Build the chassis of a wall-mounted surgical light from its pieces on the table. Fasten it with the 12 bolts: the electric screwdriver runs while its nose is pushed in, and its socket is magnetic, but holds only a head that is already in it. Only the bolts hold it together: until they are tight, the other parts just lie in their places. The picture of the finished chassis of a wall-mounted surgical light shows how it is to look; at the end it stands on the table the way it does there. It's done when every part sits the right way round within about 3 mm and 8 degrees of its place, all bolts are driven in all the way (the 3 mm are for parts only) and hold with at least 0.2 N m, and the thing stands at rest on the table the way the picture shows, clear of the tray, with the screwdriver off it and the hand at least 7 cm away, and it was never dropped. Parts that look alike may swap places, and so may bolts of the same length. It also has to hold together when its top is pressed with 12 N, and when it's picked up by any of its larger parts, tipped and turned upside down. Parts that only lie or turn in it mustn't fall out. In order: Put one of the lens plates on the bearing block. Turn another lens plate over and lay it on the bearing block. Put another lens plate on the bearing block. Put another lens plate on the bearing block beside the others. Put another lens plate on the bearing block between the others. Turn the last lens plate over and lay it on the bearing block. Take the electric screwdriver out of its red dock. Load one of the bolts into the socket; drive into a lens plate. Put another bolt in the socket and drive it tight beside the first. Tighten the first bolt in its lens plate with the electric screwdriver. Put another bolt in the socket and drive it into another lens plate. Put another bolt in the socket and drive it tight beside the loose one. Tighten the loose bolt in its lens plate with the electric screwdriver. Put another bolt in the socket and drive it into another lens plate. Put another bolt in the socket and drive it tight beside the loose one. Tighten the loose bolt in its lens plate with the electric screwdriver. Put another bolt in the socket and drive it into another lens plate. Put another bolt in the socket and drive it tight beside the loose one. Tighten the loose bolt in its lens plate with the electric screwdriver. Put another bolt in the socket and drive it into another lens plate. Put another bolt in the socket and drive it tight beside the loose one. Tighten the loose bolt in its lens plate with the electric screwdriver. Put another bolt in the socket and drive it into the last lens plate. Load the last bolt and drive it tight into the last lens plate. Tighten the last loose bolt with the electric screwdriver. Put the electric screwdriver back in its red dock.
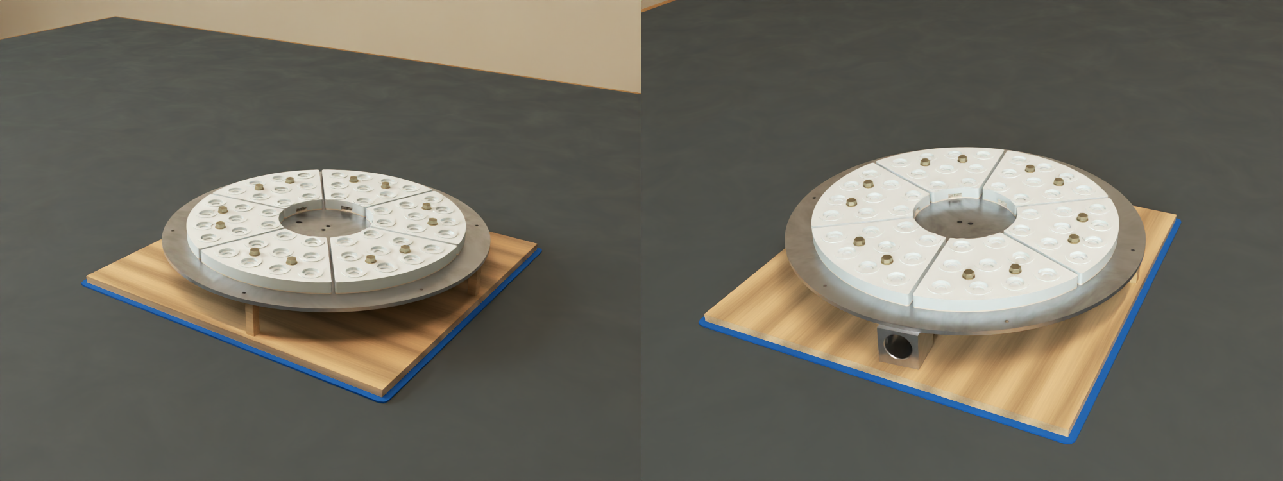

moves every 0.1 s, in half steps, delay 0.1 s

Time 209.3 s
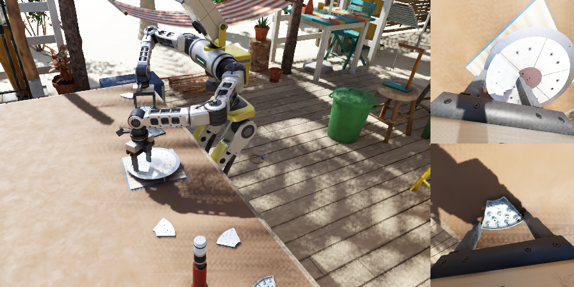C534 R409716664500600500401500484089e413632731 L435703515501600500551500586063e506641520

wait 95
L500502500
L500504500
L502508501
L501510503
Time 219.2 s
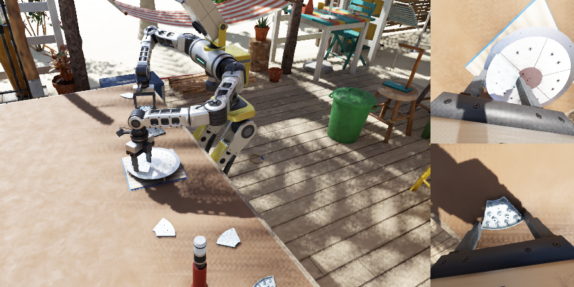C534 R409716664500600500401500484089e413632731 L435704515501600500552500586063e506642520

L501510503502502501500
L501510503
L501508503
L501506503
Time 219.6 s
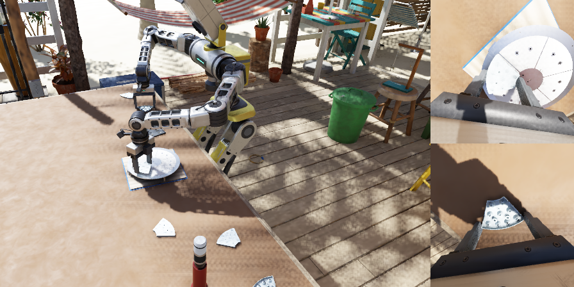C534 R409716664500600500401500484089e413632731 L436706516500600500552499585063e507643520

hold
L502502501
L502504501
hold
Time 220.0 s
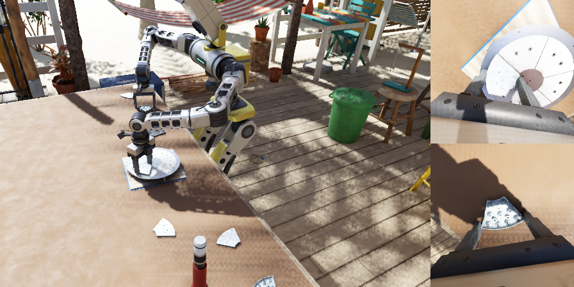C534 R409716664500600500401500484089e413632731 L436707516500600500552500585063e507643520

L500504500
hold
L500502500
hold
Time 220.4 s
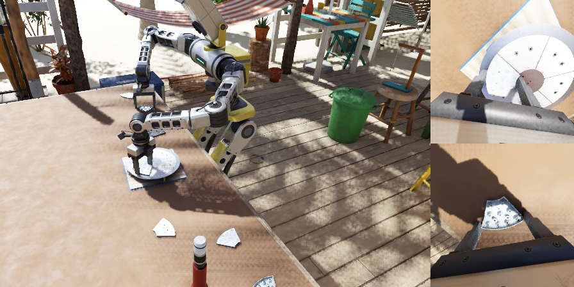C534 R409716664500600500401500484089e413632731 L436708516500600500552500585063e507643520

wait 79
L500502500500500500515
R500496500
R500490500 L500500500
R502484494496502499500 L500496500
R505478487491504495500 L499490502
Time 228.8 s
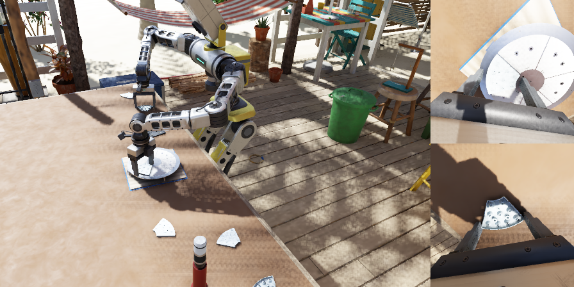C534 R409715664500600500401500484089e414632732 L436708516500600500552499585078e507643520

R507472475487508491500 L500484506503502503500
R511468466480510486500 L499480513507506505500
R515462454471514480500 L498478523512510509505
R520460443466518476500 L495474535518514514500
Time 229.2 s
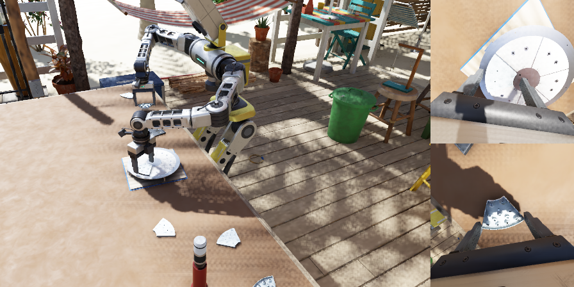C534 R411708658509599487401507490089e416631734 L436704518498600504555498583078e509642519

R523460434461522472500 L496470548525520518500
R524458428457524466500 L495468556530524522497
R524456426457522462500 L494468566532528527500
R522456427457520462500 L491468574535530531500
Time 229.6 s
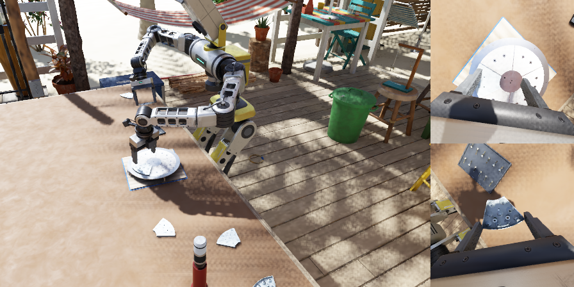C534 R416699643525586456404529501089e417633736 L435697529485596525569492572080e516643518

R522456427458520460500 L493468574536528533500
R522454427459518456500 L495466575537528538500
R524452428460516454500 L495466575535526542500
R524452428462514455500e485532477 L493466573533524543500
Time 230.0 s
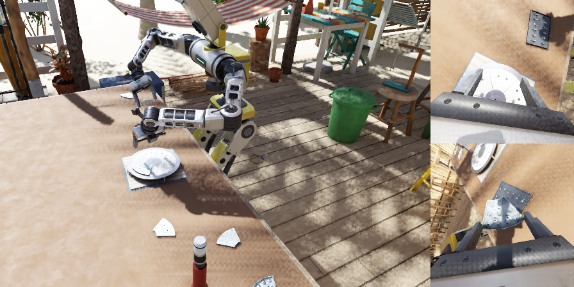C534 R421688627540557428419558501089e415639733 L433690546470579554584496553080e523647518

R523452430463510456500 L493464573532522545500e522522504
R520452433465508457500 L495462573531520546500
R517454438469508462500 L495462573531518548500
R515460444474506468500 L496464571529516548500
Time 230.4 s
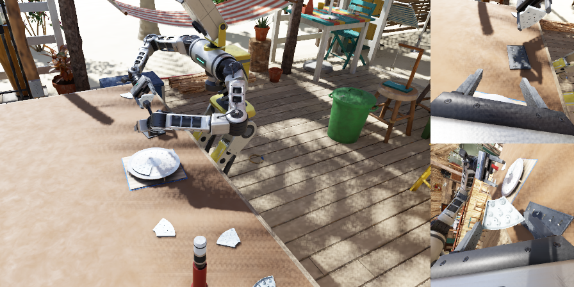C534 R426678612547521415441580487089e412648726 L432682562458550575590516540080e527652519

R514466452482504476500 L497462569527512547500
R513472462486502482500 L497462569525510546500
R508480473491500490500 L498464566523508541500
R505488482498500495500 L499468558519504533500
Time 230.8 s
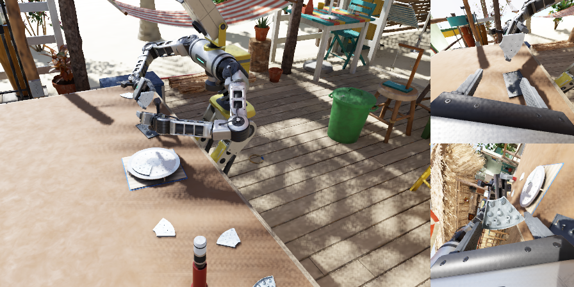C534 R428671602547501412455586477089e411655720 L431674577453518586584539538080e528662522

R502494490 L499474547514502525500
L499480540509502516500
R500500500 L499486530505502510500
L500490522502500505500
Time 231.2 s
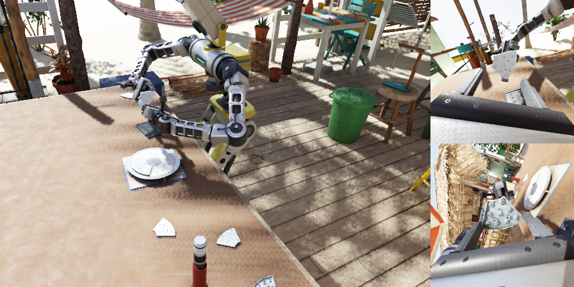C534 R429670600547501412456587477089e411655719 L431669588453502588577549540080e527667525

L500496511502500501500
hold
hold
L500500500
